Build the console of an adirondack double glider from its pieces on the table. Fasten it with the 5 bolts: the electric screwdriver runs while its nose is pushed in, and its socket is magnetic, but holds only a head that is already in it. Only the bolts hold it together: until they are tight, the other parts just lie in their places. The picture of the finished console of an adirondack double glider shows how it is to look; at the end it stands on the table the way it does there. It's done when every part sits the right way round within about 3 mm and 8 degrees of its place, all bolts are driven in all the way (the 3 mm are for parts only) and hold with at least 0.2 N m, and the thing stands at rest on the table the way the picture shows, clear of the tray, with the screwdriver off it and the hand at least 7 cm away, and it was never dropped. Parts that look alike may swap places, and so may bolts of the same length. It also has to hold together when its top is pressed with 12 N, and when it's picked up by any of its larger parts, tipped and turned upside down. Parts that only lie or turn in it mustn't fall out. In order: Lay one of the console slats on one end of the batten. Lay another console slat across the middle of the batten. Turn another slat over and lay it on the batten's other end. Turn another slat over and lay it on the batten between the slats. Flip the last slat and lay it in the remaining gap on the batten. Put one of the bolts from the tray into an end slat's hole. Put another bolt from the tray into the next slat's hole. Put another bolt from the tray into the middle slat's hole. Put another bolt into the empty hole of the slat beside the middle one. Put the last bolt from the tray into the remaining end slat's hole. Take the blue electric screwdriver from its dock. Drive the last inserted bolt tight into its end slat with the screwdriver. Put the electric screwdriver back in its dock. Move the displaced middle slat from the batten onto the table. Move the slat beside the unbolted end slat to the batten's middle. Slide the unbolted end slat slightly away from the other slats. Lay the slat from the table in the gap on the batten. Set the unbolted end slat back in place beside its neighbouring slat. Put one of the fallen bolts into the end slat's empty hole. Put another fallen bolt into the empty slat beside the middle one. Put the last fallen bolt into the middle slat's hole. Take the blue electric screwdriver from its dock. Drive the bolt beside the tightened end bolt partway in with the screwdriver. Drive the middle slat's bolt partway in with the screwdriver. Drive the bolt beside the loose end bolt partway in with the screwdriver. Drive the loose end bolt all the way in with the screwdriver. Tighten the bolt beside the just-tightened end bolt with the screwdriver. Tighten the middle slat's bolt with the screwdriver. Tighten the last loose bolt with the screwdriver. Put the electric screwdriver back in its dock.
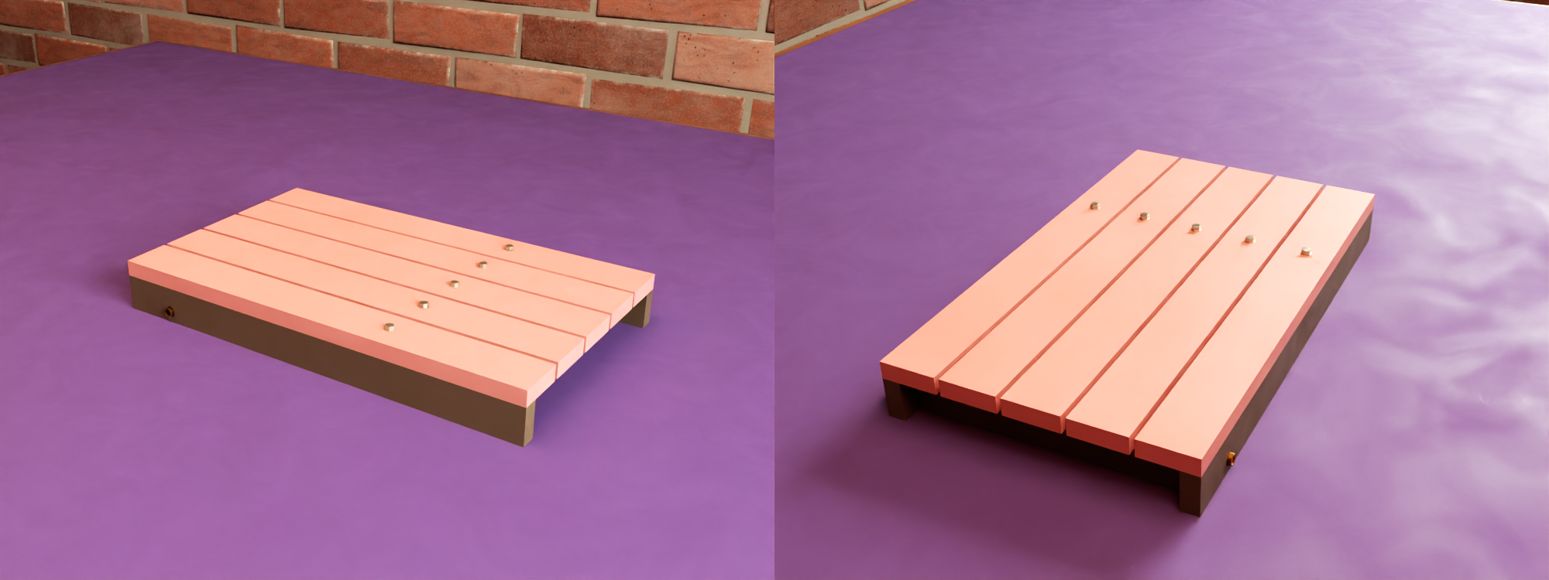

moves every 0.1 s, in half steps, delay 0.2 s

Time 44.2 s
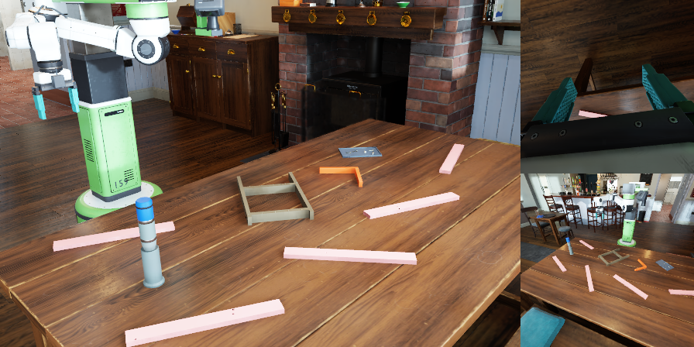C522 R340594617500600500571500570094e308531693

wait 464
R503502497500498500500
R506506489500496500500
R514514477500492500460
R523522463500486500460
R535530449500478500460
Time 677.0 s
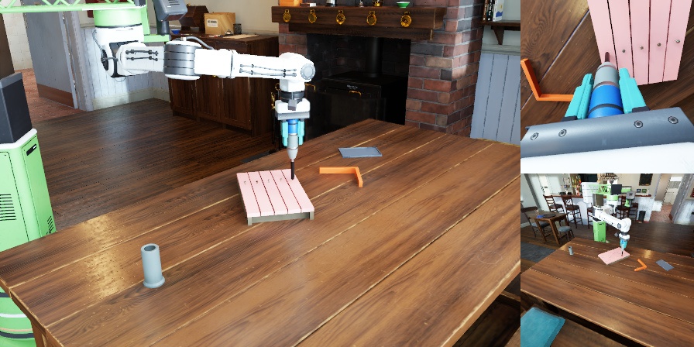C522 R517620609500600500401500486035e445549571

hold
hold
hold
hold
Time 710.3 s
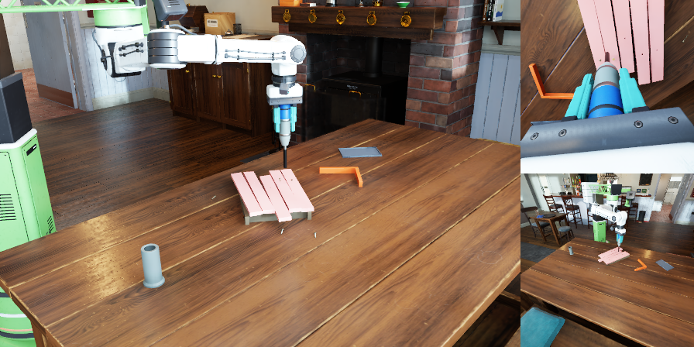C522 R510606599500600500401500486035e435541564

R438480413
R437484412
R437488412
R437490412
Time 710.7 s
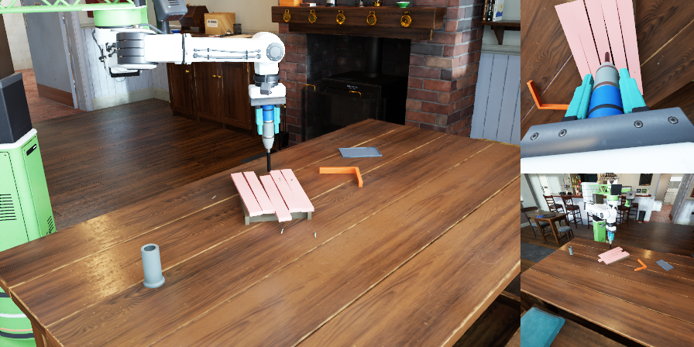C522 R497602580500600500401500486035e418539557

R437488412
R438488413
R439490415
R439492415
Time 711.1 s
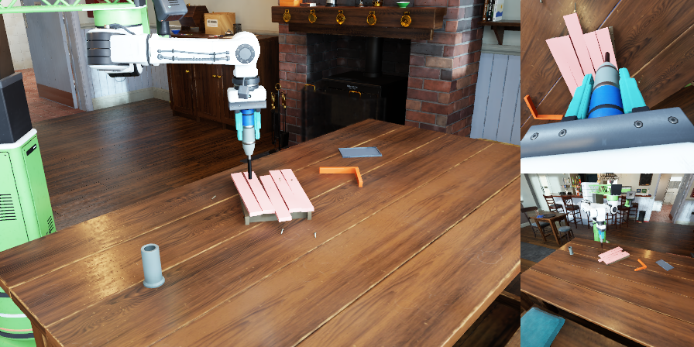C522 R483600561500600500401500486035e401539552

R439494415
R439494412
R438494410
R438496410
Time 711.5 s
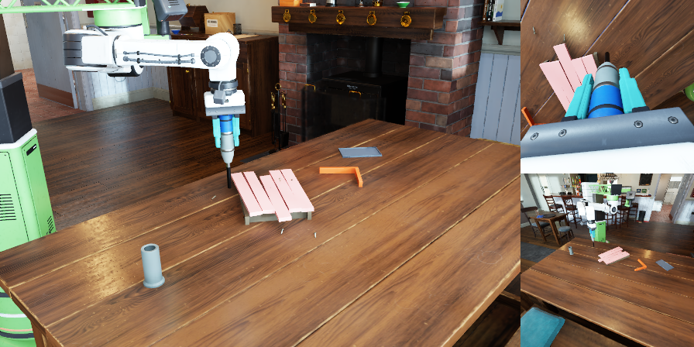C522 R471599542500600500401501486035e388539551

R439500415
R438500416
R436500415
R436502415
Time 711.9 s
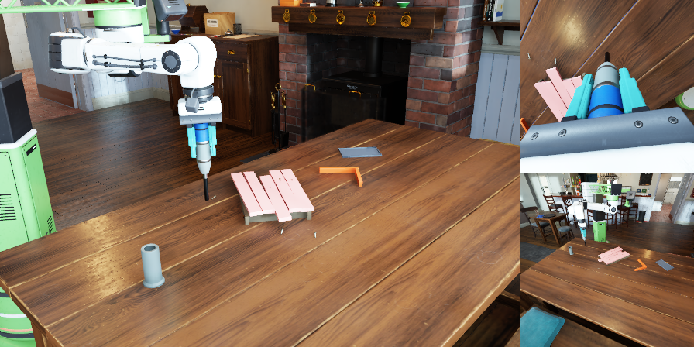C522 R458598523500600501401501486035e380540551

R438504413
R438504413
R439504418
R447504426
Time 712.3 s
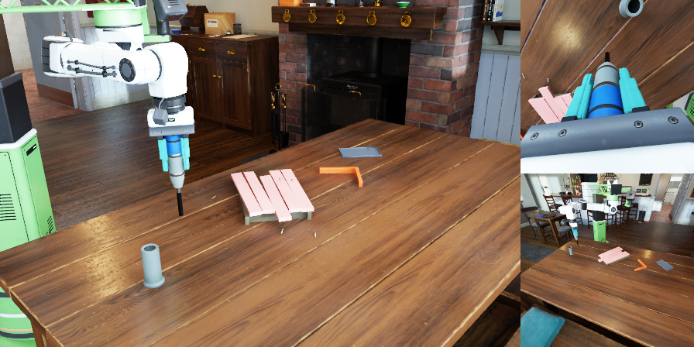C522 R444599505501600501401501486035e376542551

R458504438
R472502458
R483500475
R493498490
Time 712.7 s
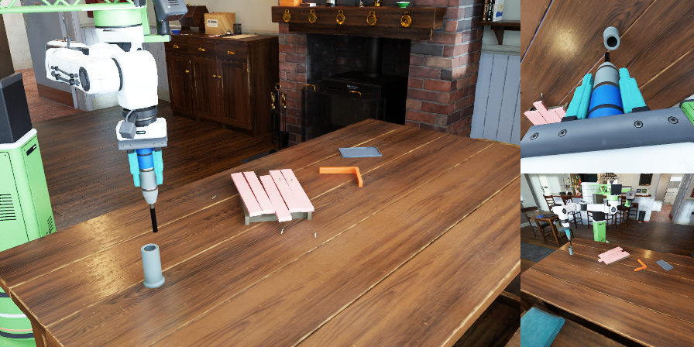C522 R433601489501600501401501486035e379545551

hold
hold
hold
hold
hold
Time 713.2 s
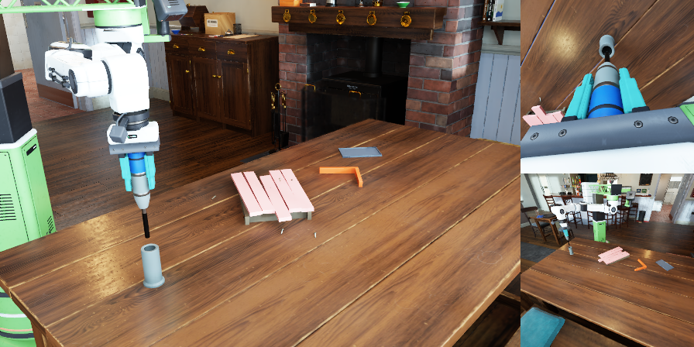C522 R431601485501600500401501486035e380546551

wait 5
R499500501
R499506501
R499514501
R501524501
R500534503
R500544503
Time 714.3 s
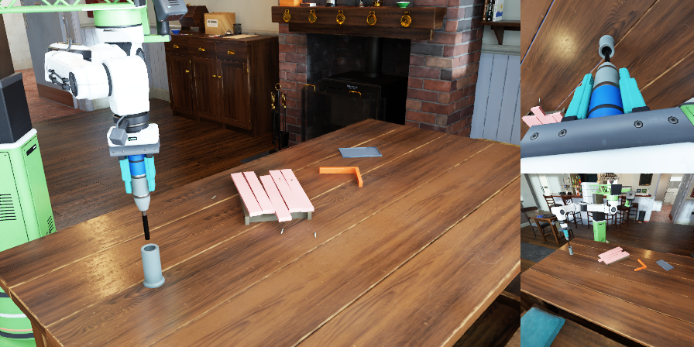C522 R431603485501600500401501486035e380546550

R500550500
R500554497
R500550497
R500546500
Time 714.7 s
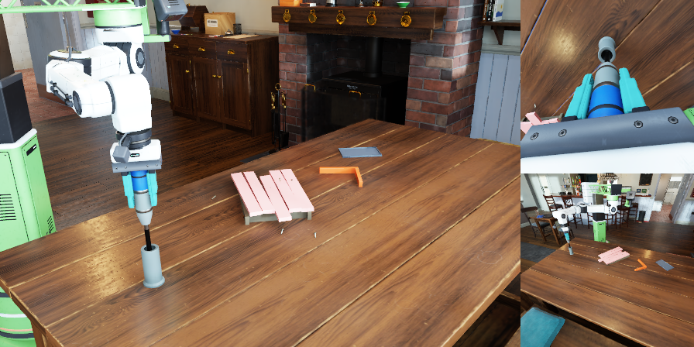C522 R431613486501600500401501486035e379551550

R501540501
R501532501
R500522500
R500516500
